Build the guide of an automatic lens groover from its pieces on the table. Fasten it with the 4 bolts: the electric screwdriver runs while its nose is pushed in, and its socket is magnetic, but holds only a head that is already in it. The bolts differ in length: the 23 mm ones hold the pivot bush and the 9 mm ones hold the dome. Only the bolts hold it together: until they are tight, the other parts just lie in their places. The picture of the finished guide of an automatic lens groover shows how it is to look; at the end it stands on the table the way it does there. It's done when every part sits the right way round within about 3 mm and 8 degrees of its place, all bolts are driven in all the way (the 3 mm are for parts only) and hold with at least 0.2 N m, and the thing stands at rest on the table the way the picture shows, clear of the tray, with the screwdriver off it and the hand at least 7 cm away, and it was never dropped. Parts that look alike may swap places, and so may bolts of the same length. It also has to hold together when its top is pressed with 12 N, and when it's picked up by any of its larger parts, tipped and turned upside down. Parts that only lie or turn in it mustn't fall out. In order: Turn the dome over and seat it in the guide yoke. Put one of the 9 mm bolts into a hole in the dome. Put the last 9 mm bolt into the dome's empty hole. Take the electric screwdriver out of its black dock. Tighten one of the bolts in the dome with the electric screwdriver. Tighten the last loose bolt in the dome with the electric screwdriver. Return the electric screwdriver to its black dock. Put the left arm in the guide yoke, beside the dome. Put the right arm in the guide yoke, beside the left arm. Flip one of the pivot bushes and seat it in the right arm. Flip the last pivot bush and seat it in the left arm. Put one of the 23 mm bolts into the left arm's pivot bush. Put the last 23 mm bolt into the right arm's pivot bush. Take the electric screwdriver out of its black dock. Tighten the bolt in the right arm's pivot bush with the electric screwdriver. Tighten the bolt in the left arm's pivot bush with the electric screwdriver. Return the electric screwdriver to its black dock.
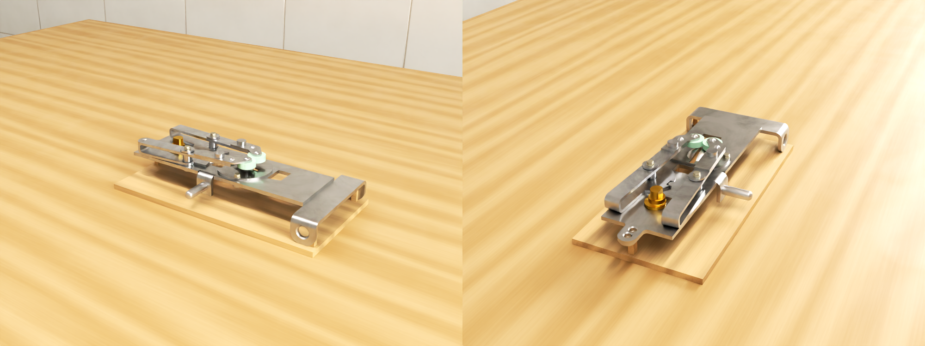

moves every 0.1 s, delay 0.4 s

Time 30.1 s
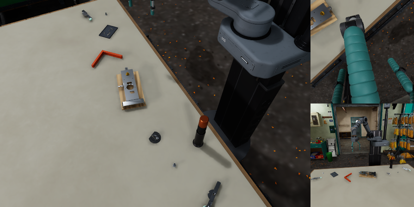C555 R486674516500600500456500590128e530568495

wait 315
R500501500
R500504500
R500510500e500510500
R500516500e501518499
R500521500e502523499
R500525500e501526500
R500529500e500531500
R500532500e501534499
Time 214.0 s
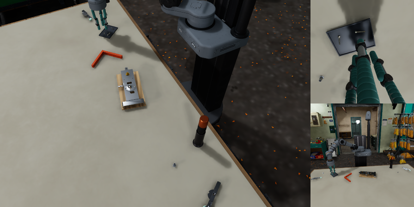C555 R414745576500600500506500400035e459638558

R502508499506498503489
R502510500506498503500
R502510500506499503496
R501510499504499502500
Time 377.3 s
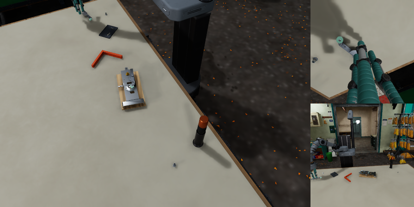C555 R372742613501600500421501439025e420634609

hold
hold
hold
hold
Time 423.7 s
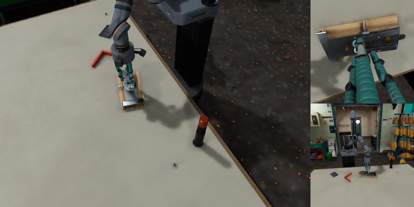C555 R462734455501600500429501570038e478624498

B500567500
B500569500
B501569500
B501568500
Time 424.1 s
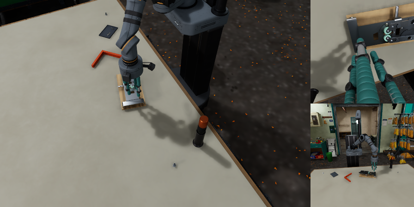C555 R471734435501600500429500570038e489624476

B500566499
B500562499
B500557500
B500551500
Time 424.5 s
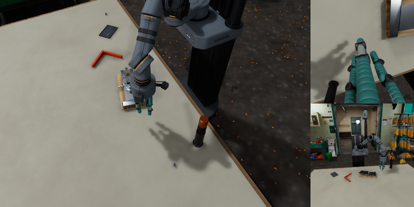C555 R484734409501600500429500570038e502624449

B500545500
B500537500
B500529500
B500520500
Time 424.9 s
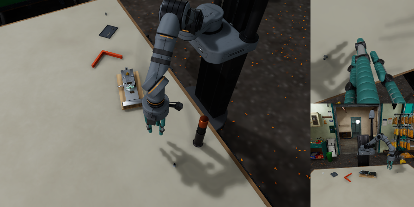C555 R497734383500600500429500570038e514624424

B500512500
hold
hold
hold
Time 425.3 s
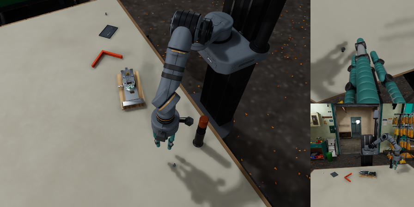C555 R506734365500600500429500570038e522624409

hold
hold
hold
hold
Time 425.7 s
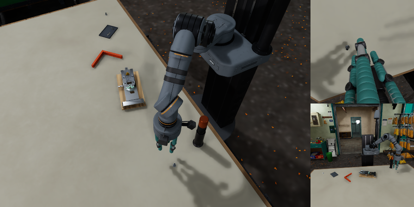C555 R507734363500600500429500570038e523624407

hold
hold
hold
R500500500500500500503
R503503496500498500503
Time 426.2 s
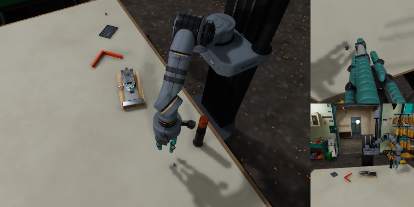C555 R507734363501600500429500570038e523624407

R508508490500496500493
R515514483500493500500
R520519476500490500489
R519518476500489500500
R515514481499492500500
R509508489499495500500
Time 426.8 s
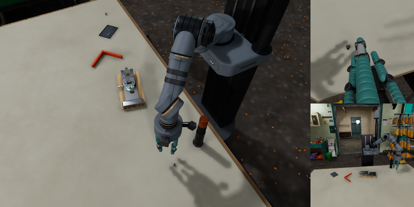C555 R508735361501600500427500568041e524626405

R503503496
R500501499
hold
hold
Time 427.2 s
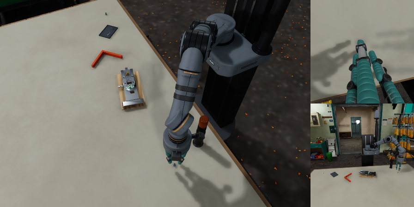C555 R516743352501600501418500557030e529633397

hold
hold
hold
hold
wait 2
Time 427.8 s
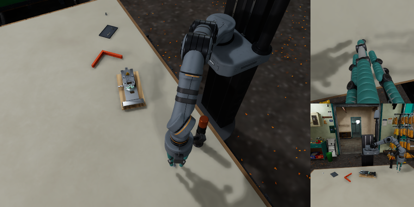C555 R517744351501600500417500556030e529635396

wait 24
R500502500500500500496
R500507500
R500513500500500500493
R499518499
R500519499
R500514500
R500507500
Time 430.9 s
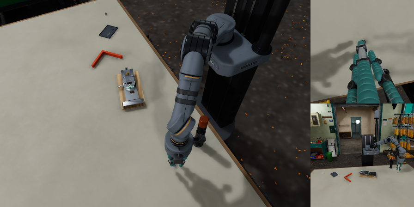C555 R517746351501600500417500556023e529635396

R500502500
hold
hold
hold
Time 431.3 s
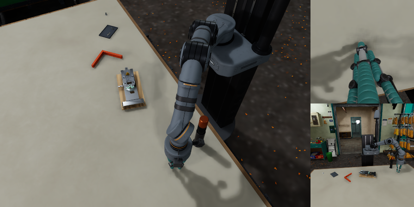C555 R517753351501600501417500556021e529640393

R500500500500500501487
hold
R500500500500500500500
R500500500
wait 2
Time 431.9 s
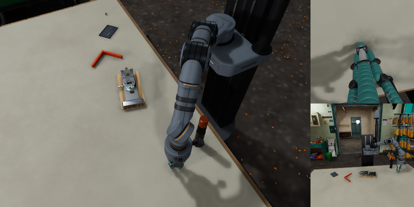C555 R517753351500600500417500556018e529640393

R500500500500500500504
hold
hold
hold
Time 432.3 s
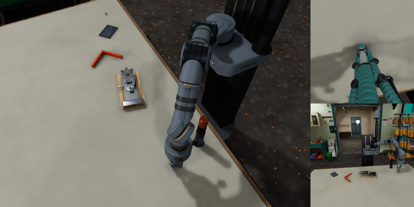C555 R517753351500600500417500556012e529640393

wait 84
R500498500
R500495500
R500491500499500499500
R500487500497500496500
R499487501495500491500
R497492502491500486500
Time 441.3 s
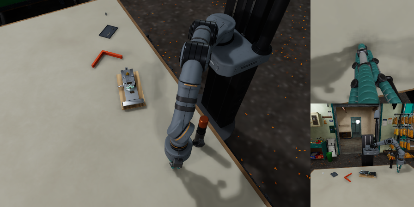C555 R517753350500600500417500556012e529640393

R497497503488500482500
R496499503487500479500
R496499502486500478500
R496499502485500478500
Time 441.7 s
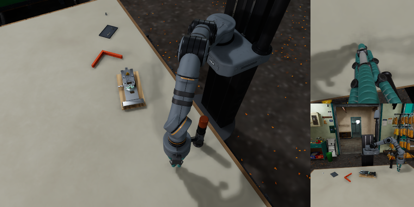C555 R517748350506600496417507556012e526636397

R496499502484500478500
R496499502484500478500
R495499501485501478500
R495499501485501478500
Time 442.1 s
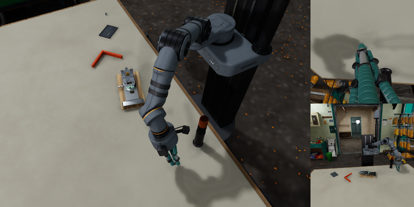C555 R516747352533592479424539552012e510639406

R496501502486500479500
R496504503487500482500
R497507502490501486500
R498510501494501492500
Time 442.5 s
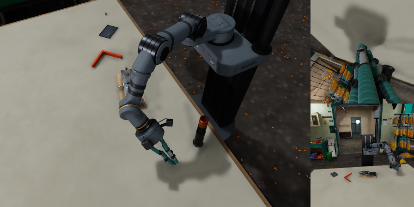C555 R514747353559571461442571540012e494651414

R500512501497501496500
R500510500
R499506500
R500503501
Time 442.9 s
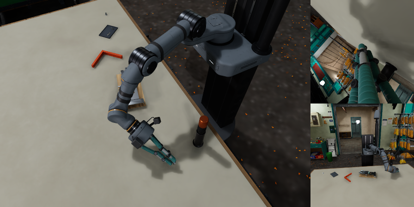C555 R512748353574547451461588526012e485672420

R500501500
hold
hold
hold
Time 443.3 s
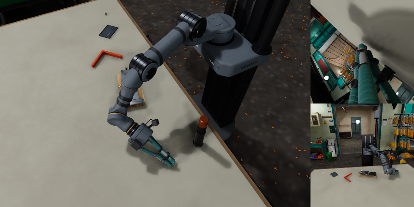C555 R512752354576540449467592523012e485680421

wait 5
R500502500
R500504500
R500505500
R500505500
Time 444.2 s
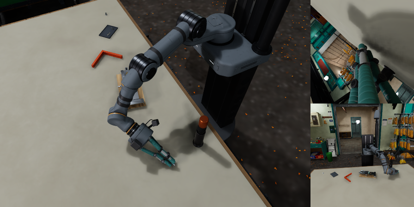C555 R512752354576540449467591523012e485680420

R500500500
hold
hold
hold
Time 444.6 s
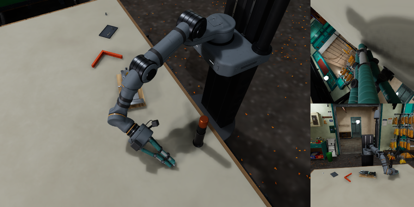C555 R512753354576540449467592523012e485681421

hold
hold
R500500500500500500514
R500500500500500500505
hold
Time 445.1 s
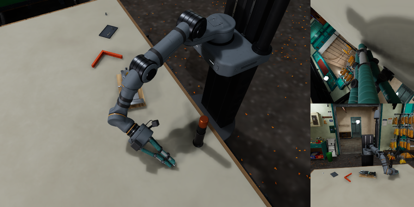C555 R512753354576541449466591523012e485681420

hold
hold
R500498500
R499495501
R498492501501500501500
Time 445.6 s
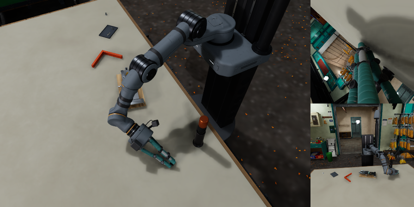C555 R512753354576541449467591523016e485681421

R499490501502500503505
R501492500504500506500
R502494499507499510500
R503496498509499513500
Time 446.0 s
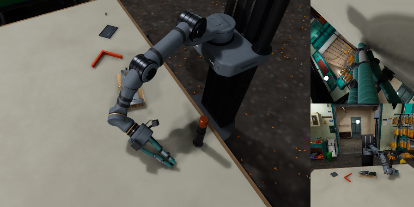C555 R512753354576541449467591523017e485680421

R503497498510500515500
R503498498511500515500
R504498498511500515500
R504498498511499516505
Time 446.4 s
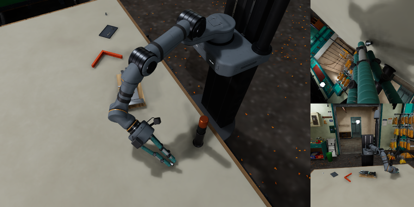C555 R512749354573548450461588527022e486668419

R504498498511499516504
R503498498511500516500
R503498498511500516500
R503498498511500516500
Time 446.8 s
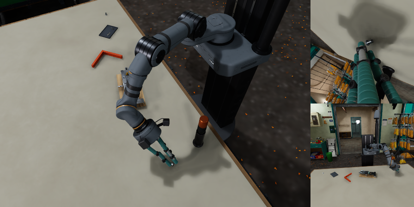C555 R513748353558572461441570541022e494651414

R503498498511500516504
R503498498512499515500
R503498498512499515505
R502498498511500515500
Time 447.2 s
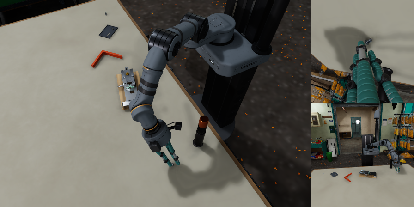C555 R514747352541587472428550549026e506640408

R502497498509500515500
R501498499507500511500
R500499500505500507500
hold
